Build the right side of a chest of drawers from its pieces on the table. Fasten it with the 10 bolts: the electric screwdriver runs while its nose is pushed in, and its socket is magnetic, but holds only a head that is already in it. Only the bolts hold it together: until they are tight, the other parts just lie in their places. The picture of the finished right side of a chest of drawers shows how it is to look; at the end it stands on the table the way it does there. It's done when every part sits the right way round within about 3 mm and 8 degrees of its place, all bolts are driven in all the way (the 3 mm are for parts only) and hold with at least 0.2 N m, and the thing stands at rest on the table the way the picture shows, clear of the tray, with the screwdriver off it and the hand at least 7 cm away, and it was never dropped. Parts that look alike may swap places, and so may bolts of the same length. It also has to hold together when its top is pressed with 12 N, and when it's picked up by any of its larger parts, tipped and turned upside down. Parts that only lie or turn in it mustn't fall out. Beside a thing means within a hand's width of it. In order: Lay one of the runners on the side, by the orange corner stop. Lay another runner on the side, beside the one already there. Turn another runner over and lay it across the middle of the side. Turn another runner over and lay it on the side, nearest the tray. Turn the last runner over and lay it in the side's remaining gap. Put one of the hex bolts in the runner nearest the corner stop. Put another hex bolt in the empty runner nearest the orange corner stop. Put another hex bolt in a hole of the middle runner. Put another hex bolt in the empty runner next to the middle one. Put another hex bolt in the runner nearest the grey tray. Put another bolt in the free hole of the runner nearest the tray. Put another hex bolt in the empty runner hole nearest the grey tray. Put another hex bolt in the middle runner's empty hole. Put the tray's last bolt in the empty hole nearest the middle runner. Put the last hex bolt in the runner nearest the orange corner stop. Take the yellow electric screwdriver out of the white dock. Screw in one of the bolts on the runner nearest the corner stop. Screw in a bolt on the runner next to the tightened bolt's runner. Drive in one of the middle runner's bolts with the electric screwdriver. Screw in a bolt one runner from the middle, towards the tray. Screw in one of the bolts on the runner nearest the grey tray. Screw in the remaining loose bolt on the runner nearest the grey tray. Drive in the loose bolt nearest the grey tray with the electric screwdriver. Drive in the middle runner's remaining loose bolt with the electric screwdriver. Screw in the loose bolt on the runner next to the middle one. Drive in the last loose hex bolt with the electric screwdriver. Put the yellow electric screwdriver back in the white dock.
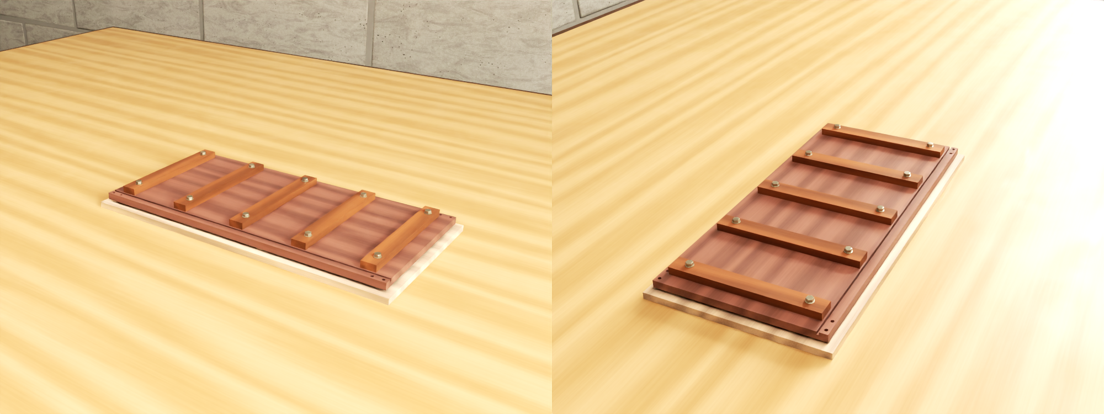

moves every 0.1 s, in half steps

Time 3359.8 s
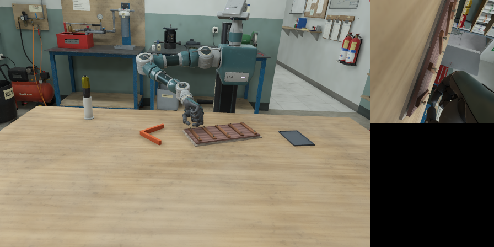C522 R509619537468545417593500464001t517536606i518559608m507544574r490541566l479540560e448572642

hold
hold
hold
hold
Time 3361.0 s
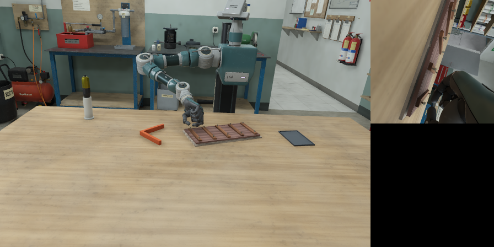C522 R509619537468545417593500464001t517536606i518559608m507544574r490541566l479540560e448572642

hold
hold
hold
hold
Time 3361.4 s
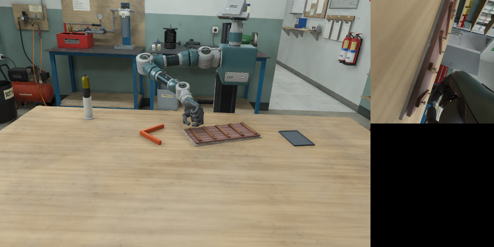C522 R509619537468545417593500464001t517536606i518559608m507544574r490541566l479540560e448572642

hold
hold
hold
hold
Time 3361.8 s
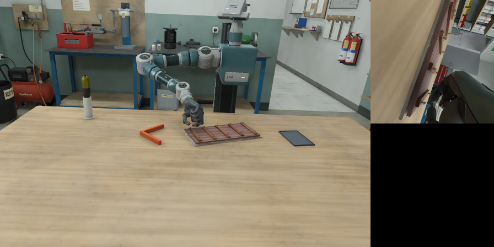C522 R509619537468545417593500464001t517536606i518559608m507544574r490541566l479540560e448572642

hold
hold
hold
hold
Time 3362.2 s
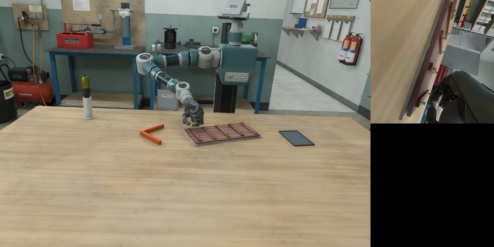C522 R509619537468545417593500464001t517536606i518559608m507544574r490541566l479540560e448572642

hold
hold
hold
hold
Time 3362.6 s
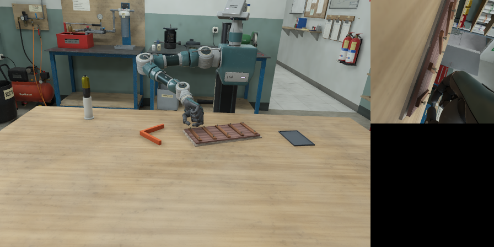C522 R509619537468545417593500464001t517536606i518559608m507544574r490541566l479540560e448572642

hold
hold
hold
hold
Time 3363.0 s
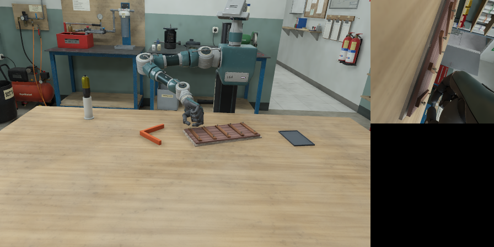C522 R509619537468545417593500464001t517536606i518559608m507544574r490541566l479540560e448572642

hold
hold
hold
hold
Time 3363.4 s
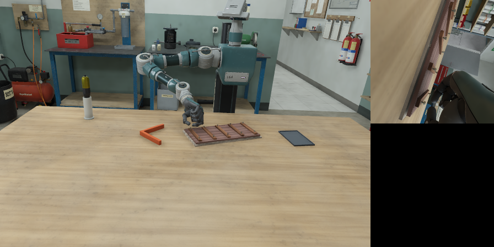C522 R509619537468545417593500464001t517536606i518559608m507544574r490541566l479540560e448572642

hold
hold
hold
hold
